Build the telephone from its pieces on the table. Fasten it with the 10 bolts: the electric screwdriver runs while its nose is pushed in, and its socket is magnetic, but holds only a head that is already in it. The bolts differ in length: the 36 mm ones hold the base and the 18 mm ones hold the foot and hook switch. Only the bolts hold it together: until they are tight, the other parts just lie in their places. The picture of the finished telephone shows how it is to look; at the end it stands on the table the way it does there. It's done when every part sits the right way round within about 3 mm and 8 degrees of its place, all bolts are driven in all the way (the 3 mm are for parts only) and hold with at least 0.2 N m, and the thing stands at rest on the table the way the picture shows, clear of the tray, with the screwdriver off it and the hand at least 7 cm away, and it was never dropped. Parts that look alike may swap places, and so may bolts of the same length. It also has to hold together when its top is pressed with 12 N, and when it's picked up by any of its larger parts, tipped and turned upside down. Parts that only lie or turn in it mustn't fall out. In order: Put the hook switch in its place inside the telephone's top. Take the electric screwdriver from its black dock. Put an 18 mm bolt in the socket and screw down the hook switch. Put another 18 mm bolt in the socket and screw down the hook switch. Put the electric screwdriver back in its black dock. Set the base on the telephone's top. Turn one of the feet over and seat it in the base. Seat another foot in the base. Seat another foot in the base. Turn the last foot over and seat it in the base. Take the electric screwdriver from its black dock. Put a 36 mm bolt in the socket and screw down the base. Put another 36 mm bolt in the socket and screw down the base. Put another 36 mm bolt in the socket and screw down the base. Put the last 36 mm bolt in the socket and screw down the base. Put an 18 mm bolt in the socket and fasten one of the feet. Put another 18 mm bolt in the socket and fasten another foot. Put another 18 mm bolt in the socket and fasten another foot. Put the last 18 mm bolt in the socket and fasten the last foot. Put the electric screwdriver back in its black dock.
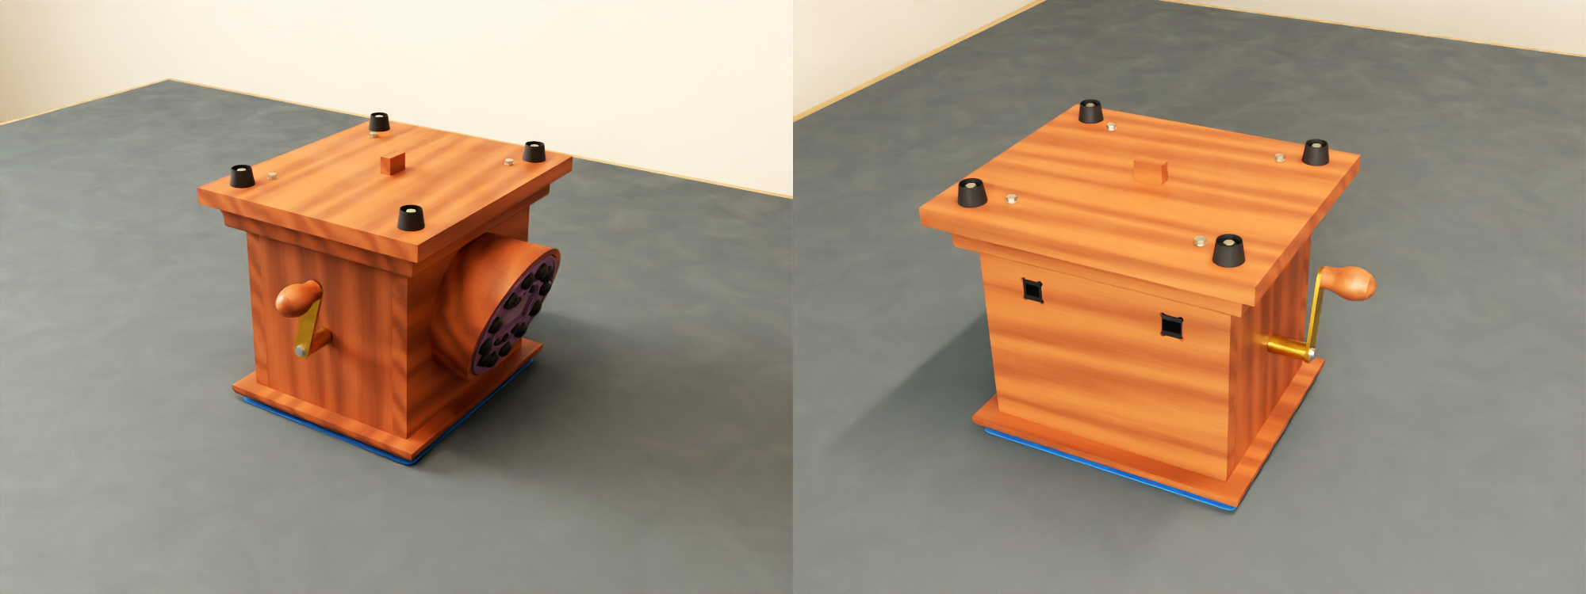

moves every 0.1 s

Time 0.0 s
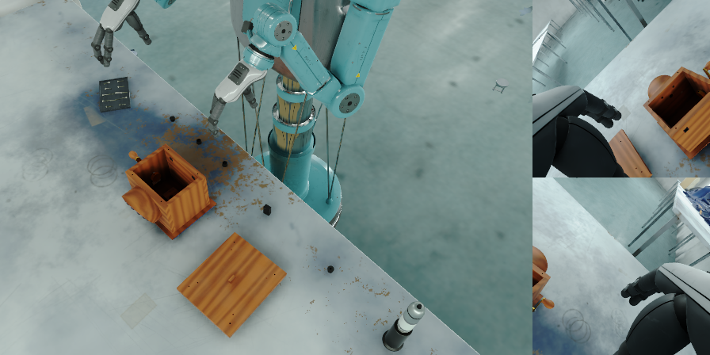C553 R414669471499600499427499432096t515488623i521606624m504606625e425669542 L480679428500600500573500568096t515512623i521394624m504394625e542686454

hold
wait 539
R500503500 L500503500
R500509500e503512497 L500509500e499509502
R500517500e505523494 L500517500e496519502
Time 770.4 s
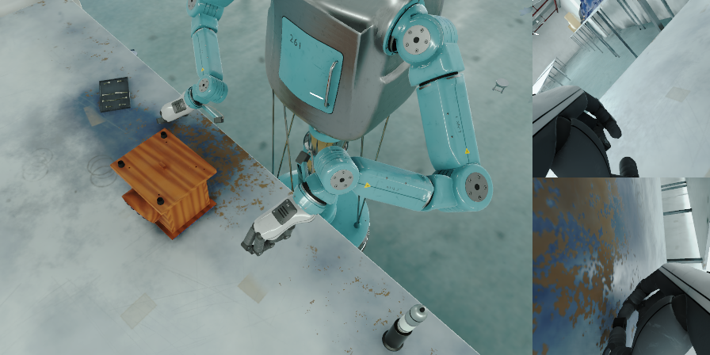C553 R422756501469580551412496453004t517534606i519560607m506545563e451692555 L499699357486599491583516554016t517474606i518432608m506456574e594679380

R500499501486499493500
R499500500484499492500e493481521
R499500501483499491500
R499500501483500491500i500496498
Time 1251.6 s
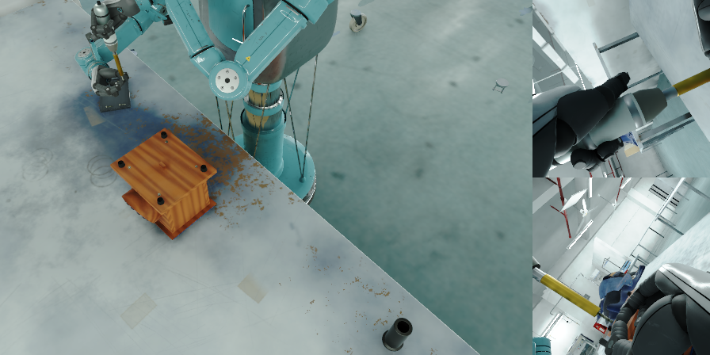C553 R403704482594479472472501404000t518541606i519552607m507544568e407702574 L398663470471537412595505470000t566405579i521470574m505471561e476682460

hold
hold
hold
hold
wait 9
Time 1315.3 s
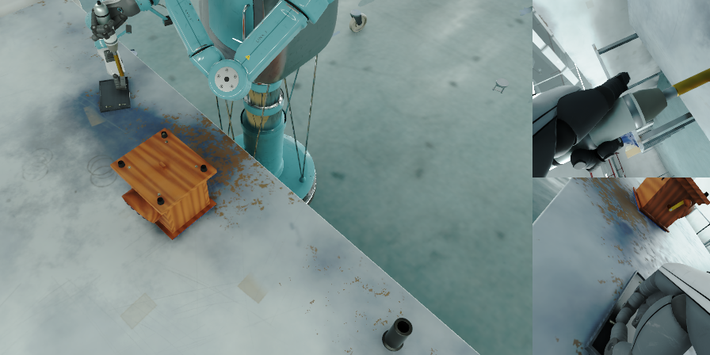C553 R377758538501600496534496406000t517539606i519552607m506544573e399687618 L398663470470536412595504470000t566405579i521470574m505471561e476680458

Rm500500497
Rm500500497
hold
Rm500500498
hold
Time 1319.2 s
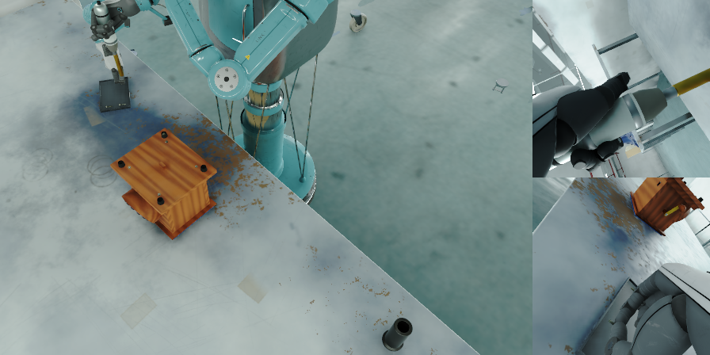C553 R377753538501600496534496406000t518539606i519552608m507544567e398684620 L398663470470536412595504470000t566405579i521470574m505471561e476680458

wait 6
Rm500500501
R500499500
R501495499500499501500
R501490497500499502500
R503485493498499506500t500501500
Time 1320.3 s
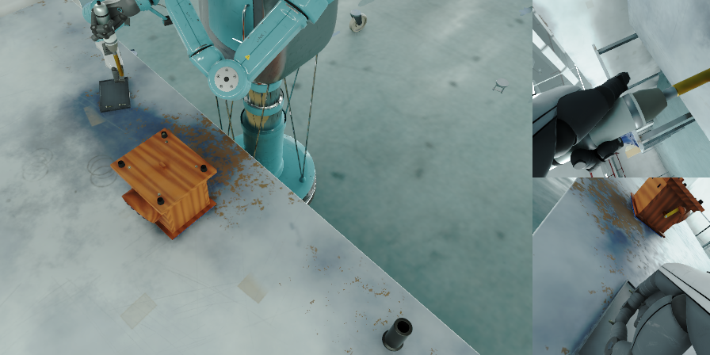C553 R377751538500600496535497406000t518539606i519552608m507544568e398683621 L398663470470536412595504470000t566405579i521470574m505471561e476680458

R506482488496499510500
R509484483495498514500
R510486480495498516500
R511487478494497517500
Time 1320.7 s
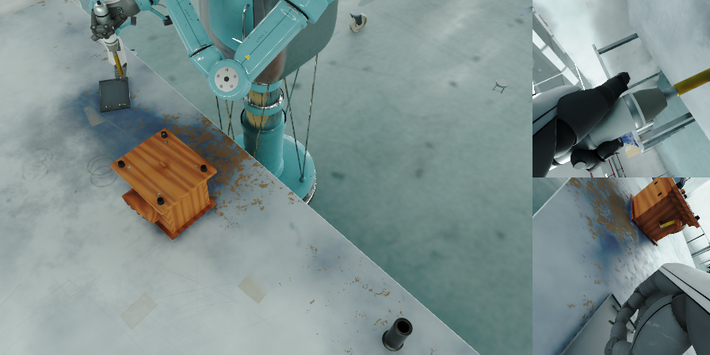C553 R380744531482598489537497407000t518539606i519552608m507544568e398682623 L398663470470536412595504470000t566405579i521470574m505471561e476680458

R511486477493497517500
R511485477492497518500
R511484478492498518500
R512483478492498518500
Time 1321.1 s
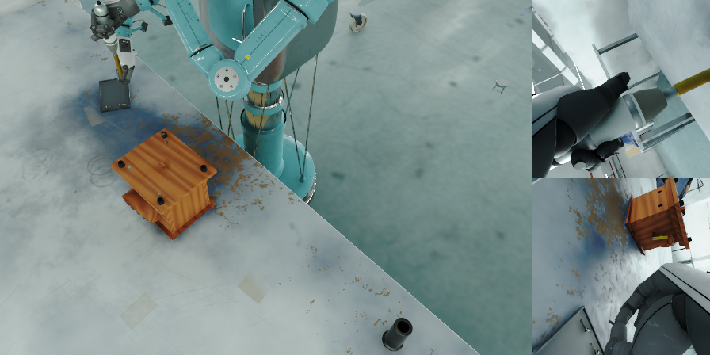C553 R384737521459588478542497409000t518539606i519552608m507544568e403687622 L398663470470536412595504470000t566405579i521470574m505471561e476680458

R512483478492497517500
R513482478492497517500
R513482478492497518500
R514481478492498518500
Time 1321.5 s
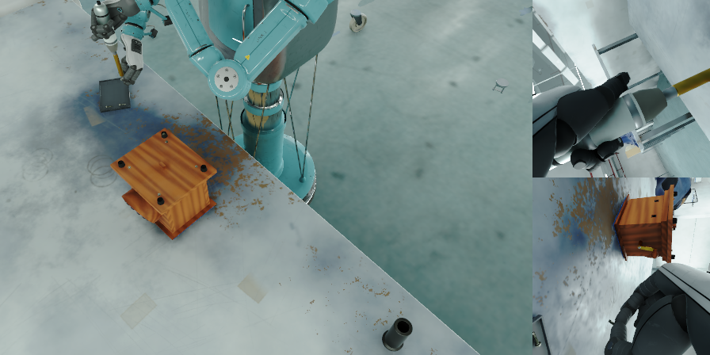C553 R388729511440572466546497411000t518539606i519552608m507544568e412695619 L398663470470536412595504470000t566405579i521470574m505471561e476680458

R515480477492498517500
R516479478492497517500
R515479478492497517500t500502499
R516479478491497517500
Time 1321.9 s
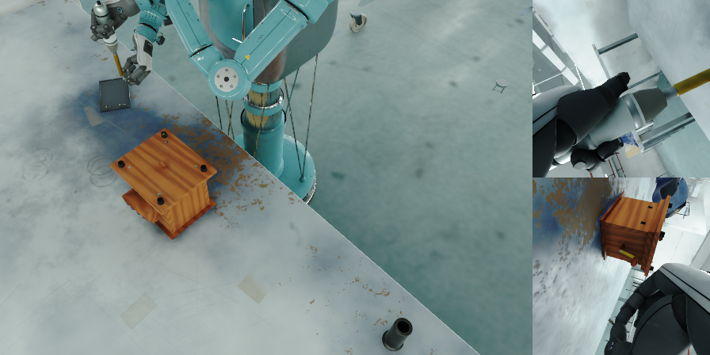C553 R394721503427554457550498413000t518539607i519551607m507544568e422702614 L398663470470536412595504470000t566405579i521470574m505471561e476680458

R517479478491497517500i500499500
R517479479491497516500
R515478480492497515500
R510478484493498511500
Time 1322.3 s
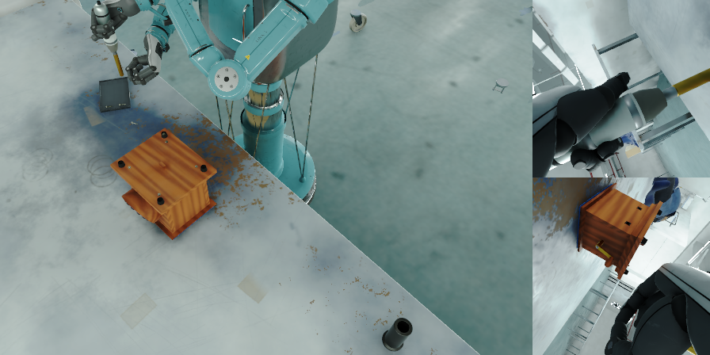C553 R401710493419527448554499416000t518540606i519551607m507544568e431707608 L398663470470536412595504470000t566405579i521470574m505471561e476680458

R505479487495498508500
R501484492
R498489496
hold
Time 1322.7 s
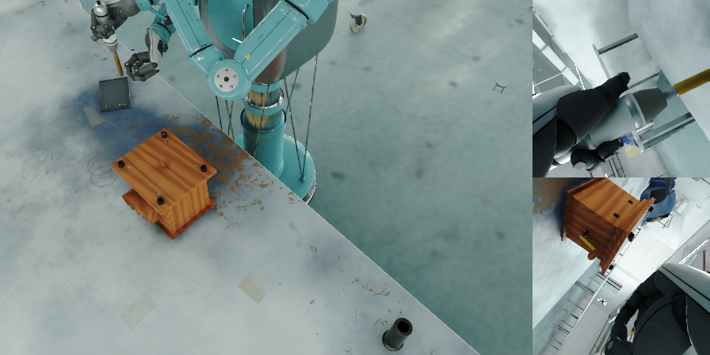C553 R402703489418519445555499417000t518540606i519551607m507544568e431708604 L398663470470536412595504470000t566405579i521470574m505471561e476680458

R499498500
hold
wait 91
R500502500
R500504500
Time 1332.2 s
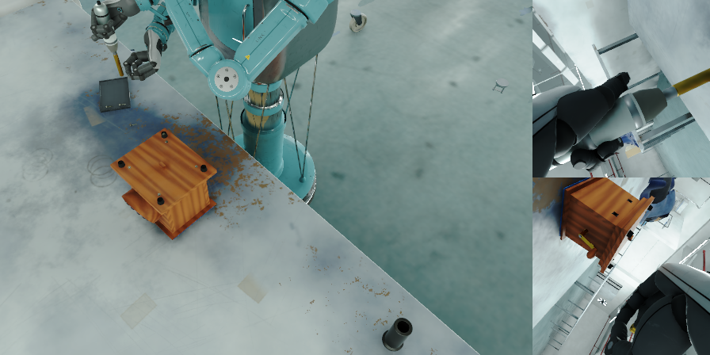C553 R402702489418519445555499417000t518540606i519551607m507544568e430708604 L398663470470536412595504470000t566405579i521470574m505471561e476680458

R502506501
R504507503
R509504506
R514501508
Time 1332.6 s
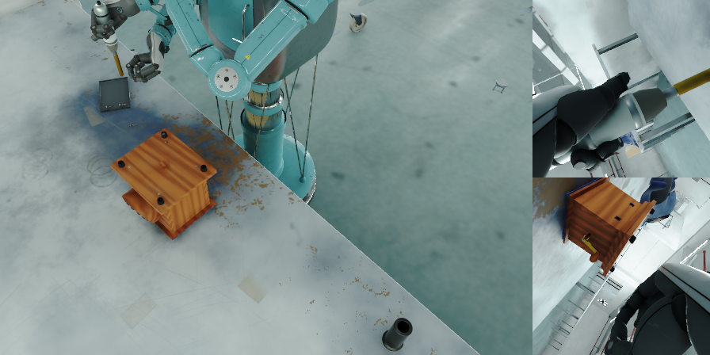C553 R403705490418519445555499417000t518540606i519551607m507544568e433708606 L398663470470536412595504470000t566405579i521470574m505471561e476680458

R517498510
R517497510
R513497509
R508497506e514499505
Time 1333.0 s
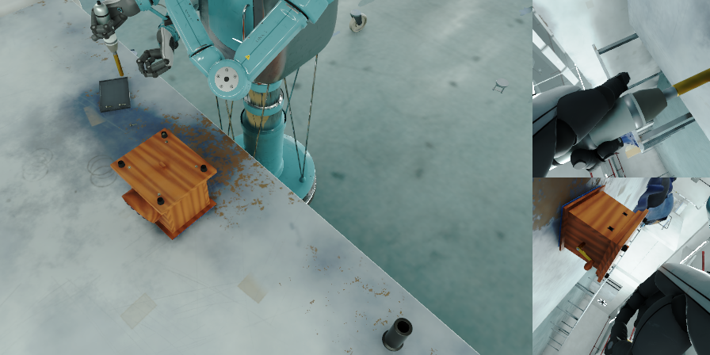C553 R410704494418519445556499417000t518540606i519551607m507544568e439707610 L398663470470536412595504470000t566405579i521470574m505471561e476680458

hold
hold
R500500500
hold
R501500500
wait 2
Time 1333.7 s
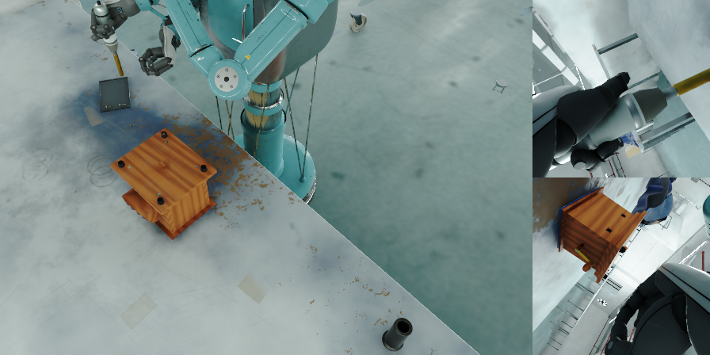C553 R411703495418519445555499417000t518540606i519551607m507544568e441707610 L398663470470536412595504470000t566405579i521470574m505471561e476680458

hold
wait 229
R499501500500502499500 L501500499
R497503501501504498500 L502500497
R494505501502508496500 L503500495
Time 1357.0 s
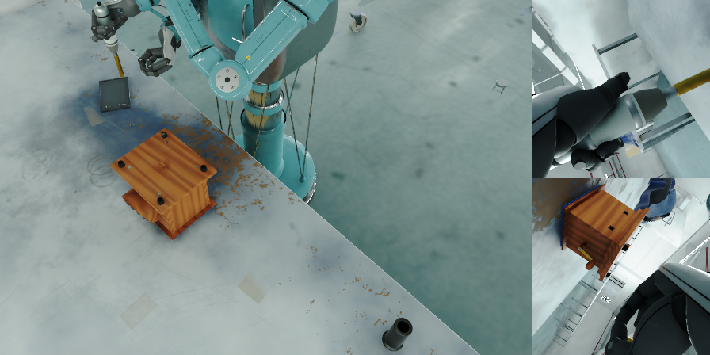C553 R410704495417521449552499415000t518540606i519551607m507544568e443708609 L399663469470536412595504470000t566405579i521470574m505471561e477680458

R492508501503512495500 L504499493
R490510501503514493500e525504481 L505500490
R489510502503515492500e519504480 L507500487
R489510502503516492500e515503480 L507501485501499500500
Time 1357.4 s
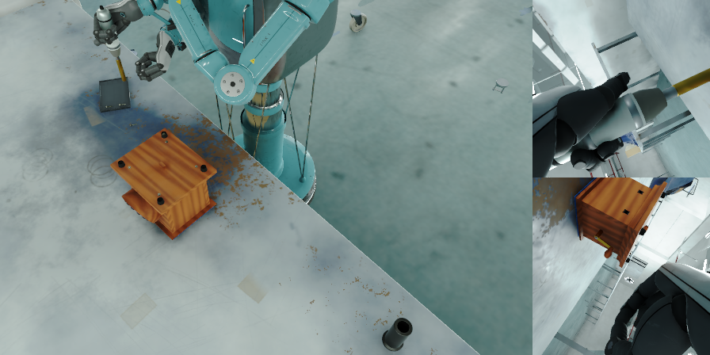C553 R405709496411532468534498406000t518540606i519551607m507544568e453709603 L401664465470536412595504470000t566405579i521470574m505471561e479681455

R490510503503517492500e512503480 L508501483
R494507502502512494500e495503488 L507501488
Re473503499
Re458502505
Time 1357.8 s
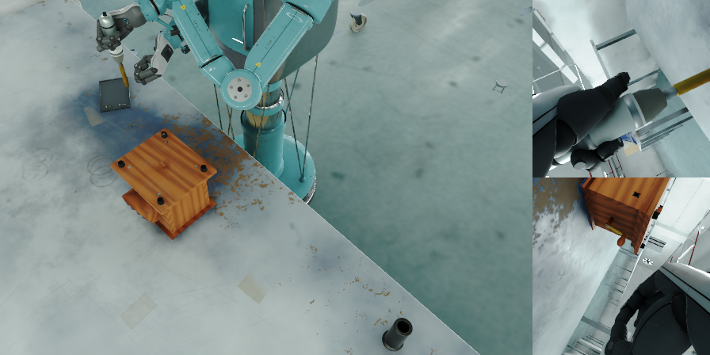C553 R403711497410538481520499402000t518540606i519551607m507544568e450711598 L403664460471536412595504470000t566405579i521470574m505471561e483682452

Re453500504 L499499501
Re453497502
Re454494499
R497503501500504497500m500500501e471496494 L503500495
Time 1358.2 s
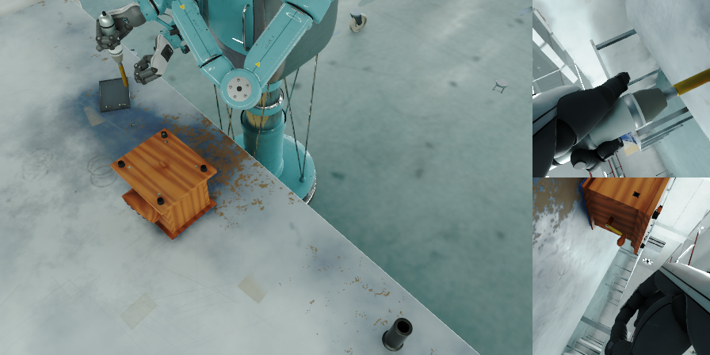C553 R403711497410538481521499402000t518540606i519551607m507544568e431710598 L403664460471536412595504470000t566405579i521470574m505471561e483682452

R494507503501511494500t500500499i500502500m500500502 L507501487500499500500
R493509503501515492500t500499500i499504501m500501504 L510501481
R493510504500516491500t500500501i500503501 L512501479
R493510505500516491500t500498501i499504501m500500502e511504483 L511501480
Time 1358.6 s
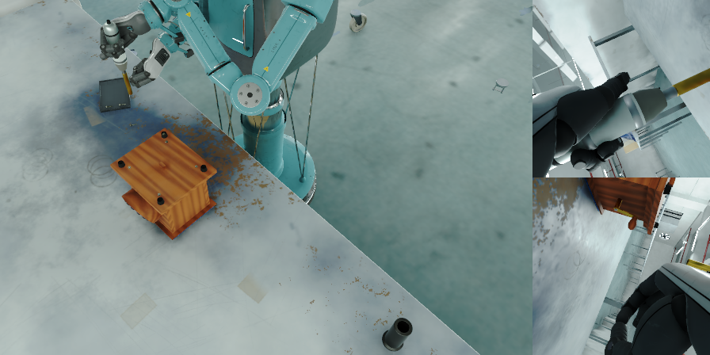C553 R400716500413549500499498400000t518539607i519554608m507544572e434711593 L408665453472536411596504471000t566405579i521470574m505471561e489682448

R494510505499516491500t500498500m499500502e502502482 L510501481
R495509503499516492500e497501482 L511501480501499499500
R495509503498516492500m500500502e496500481 L511501480
R496509503498517491500e495500482 L511501481500499500500
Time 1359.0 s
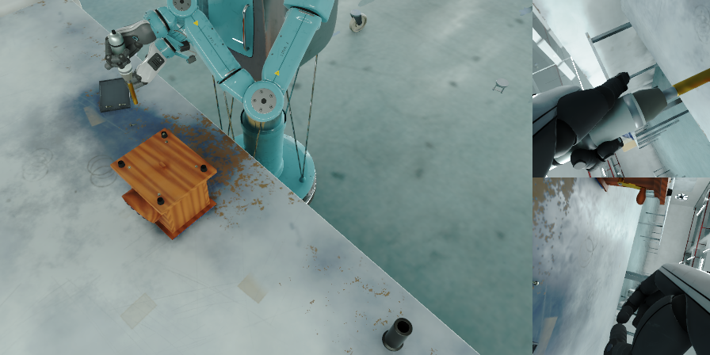C553 R398720502422560518476498403000t518538606i518557608m506544574e434712585 L412665444473537411596504472000t566405579i521470574m505471561e496683443

R496509503497517491500m500499501e495499483 L511501481500499500500
R497509503497516492500 L512501481
R497509503496516492500t500499500e507500486 L512501481501499500500
R498509502496516492500 L512501481
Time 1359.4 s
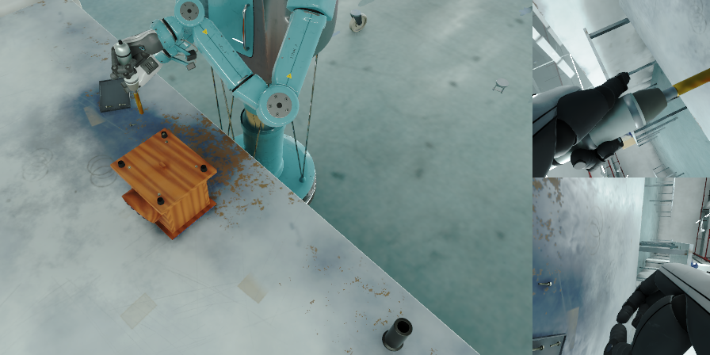C553 R397725504436570532453498412000t518537606i518557608m506543574e434711579 L417666437473537411596504473000t566405579i521470574m505471561e504682439

R498509502496516493500 L512501481
R499509502495516493500 L512502482500499500500
R499508501494516493500i500501499 L512501482
R499508501494516493500e505499487 L512501482
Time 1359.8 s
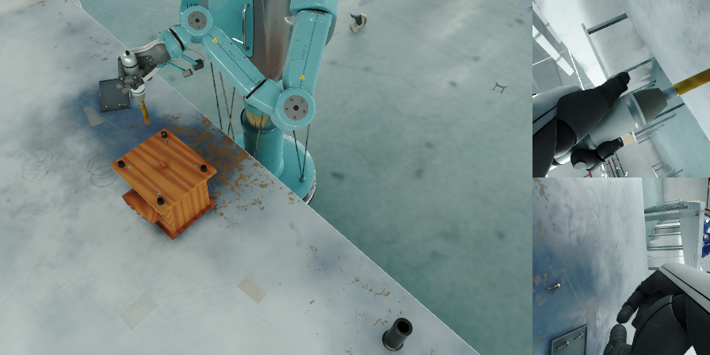C553 R397728504450577539436498423000t518537606i518557608m506543574e439711573 L422667430474536410596504474000t566405579i521470574m505471561e512682436

R499508500494516494500i500501500e497498489 L513502481501499500500
R499508500493516495500t500499500e493498490 L513502481
R500507500493516495500e492498491 L513501481
R500507499493516495500i500501500e492498492 L513501482
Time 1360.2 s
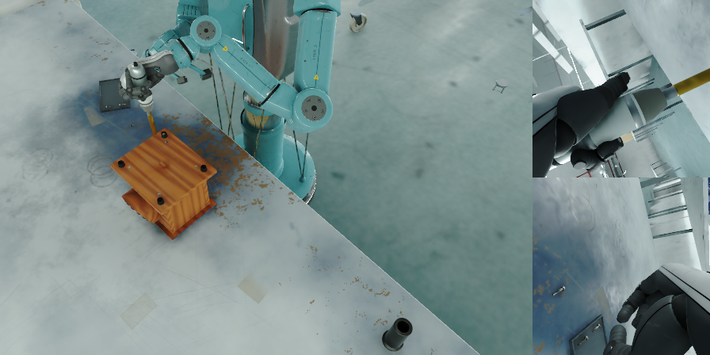C553 R397732504469586541418497443000t517536606i519558608m506543574e437711569 L428668421475537410597504475000t566405579i521470574m505471561e521680433

R500507498492516495500e493497492 L513501482500499500500
R499507498492516496500e493497493 L513501482
R499507499492516497500t500499500e493498494 L513501482
R499507498492516497500e493498494 L513501482501499499500
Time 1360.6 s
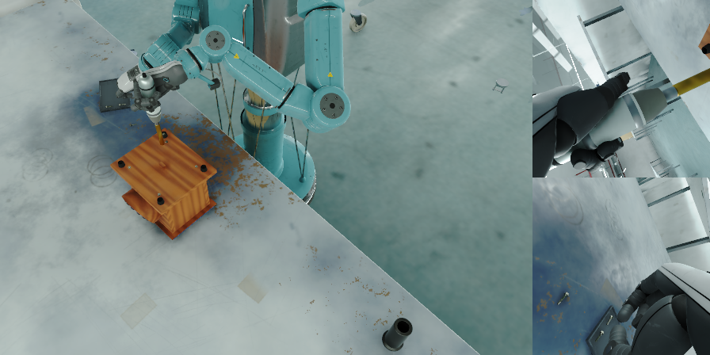C553 R397736504483592536407497464000t517536606i519558608m506543574e434710566 L434668414476536410597504476000t566405579i521470574m505471561e531677432

R499507498492516497500e494498495 L514501482
R499506497491516498500e494498495 L514501482
R499506497491516499500e494498496 L514501482
R499506497491516499500e494498496 L514501482500499500500
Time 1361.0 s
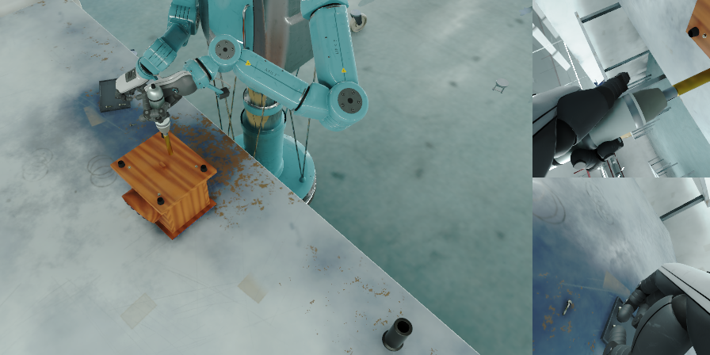C553 R398739502494596527401497487001t517535606i519558608m506543574e432709564 L440669406477537410597504476000t566405579i521470574m505471561e539674430

R498506497491516499500i499501500e495498496 L514502483
R498506497491516500500t500499500e495498496 L515501483501499500500
R498506497491516501500i500501500e495497497 L515501483
R497505497491516501500i500501500 L515501484
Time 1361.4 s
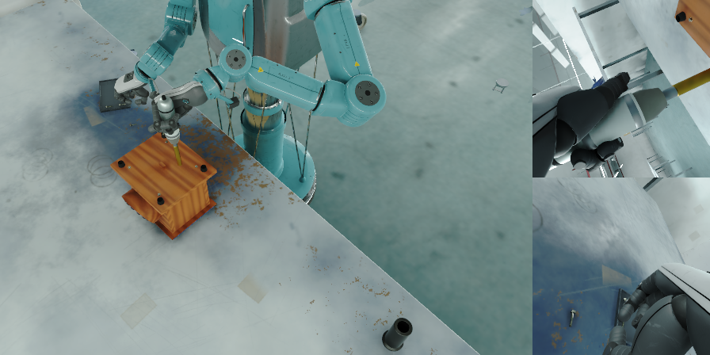C553 R397741500498599515401497511002t517535606i518559608m506543574e430708562 L446670399478537410597504477000t566405579i521470574m505471561e548669430

R497505497492516501500e500499495 L514501484500499500500
R498506496492515502500e497499496 L513501485e516486500
R498507496492514503500e495498497 L511501487
R498510497494512502500 L509500489
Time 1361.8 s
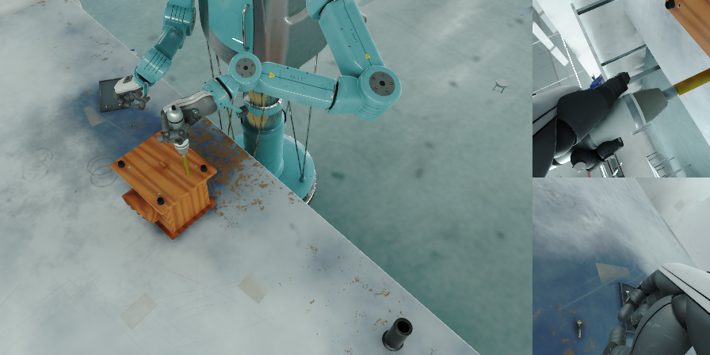C553 R396743498498600505405497530002t517534606i518560608m506543574e429707561 L451670394478537410598504478000t566405579i521470574m505471561e555664431

R498513498496509501500e498500499 L508500491
R499514499497505501500 L506500493
R499512500 L504500496
R500508501 L502499498
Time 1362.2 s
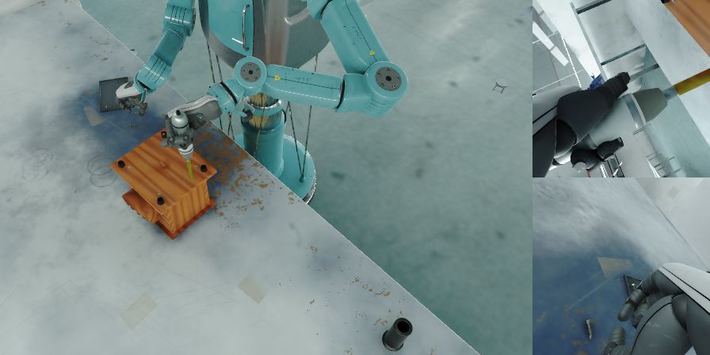C553 R395749498497600500408497538002t517534606i518560608m506543574e429707560 L453670390478537410598504478000t566405579i521470574m505471561e558661431

hold
L501500500501499500500
hold
hold
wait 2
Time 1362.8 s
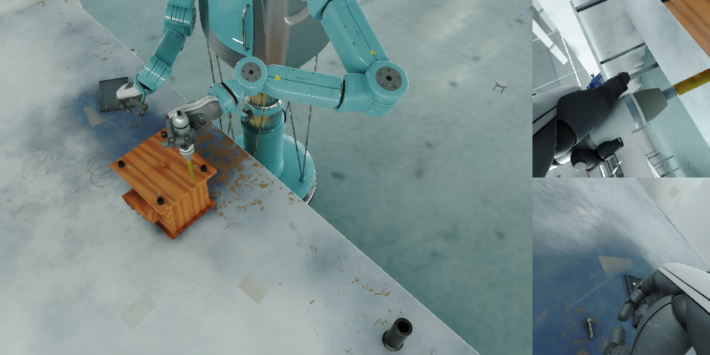C553 R395750498497600500408497538002t517534606i518560608m506543574e429707561 L454670390479537410598504479000t566405579i521470574m505471561e558661431

hold
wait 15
R500503499
R499506497
R499510495500501500500e494496494
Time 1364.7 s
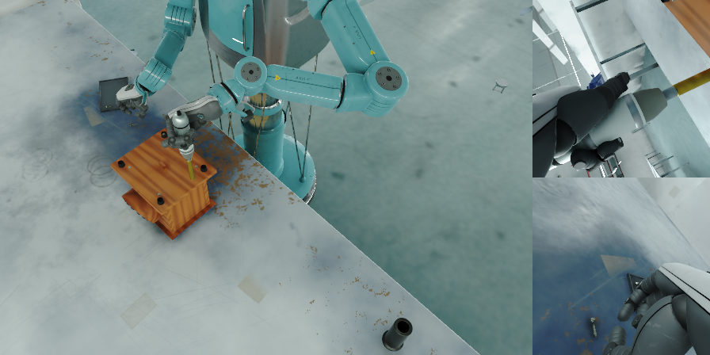C553 R395751497497600500408497538002t517534606i518560608m506543574e429707560 L454670390479537410598504479000t566405579i521470574m505471561e558661431

R498513493501501501500e490494492
R497515494501501501500e489494492
R498514495e490495494
R499512498
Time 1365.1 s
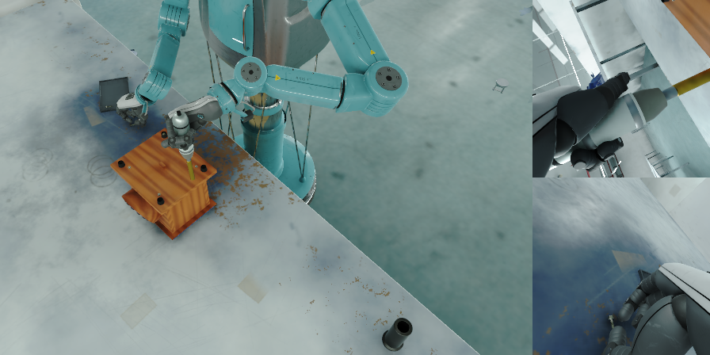C553 R394757494496600501408496539002t517534606i518560608m506543574e425705557 L454670390479537410598504479000t566405579i521470574m505471561e558661431

R500509500i500499500
R501507500
R500504500t500501500
Rt501500500
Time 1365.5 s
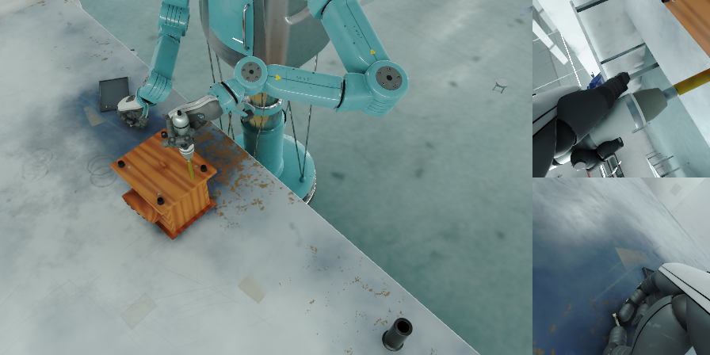C553 R394759494496600501408496539001t517535606i518559607m506543574e425705557 L454670390479537410598504479000t566405579i521470574m505471561e558661431

Rt501502500i500498500m500500499
Rt501504499i501496499m500500497
Rt501506497i501494497
Rt501506498m500500497
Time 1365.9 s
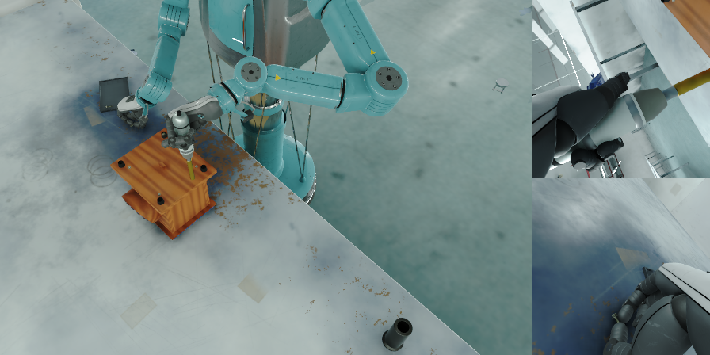C553 R394760495496600501408496539000t518539604i519555605m506543572e425705557 L454671390479537410598504479000t566405579i521470574m505471561e558661431

Ri500496499m500500497
Rt500501501i500499501m500500497
Rt500501500m500500497
Rt500502500i500498500m500500497
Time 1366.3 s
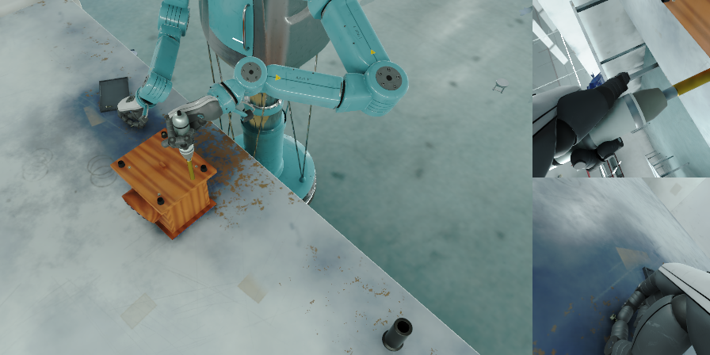C553 R394759494496600501408496539000t518540604i519554606m506543568e425705557 L454670390479537410598504479000t566405579i521470574m505471561e558661431

Ri500497500m500500497
hold
Rt500503499m500501498
Ri501497499
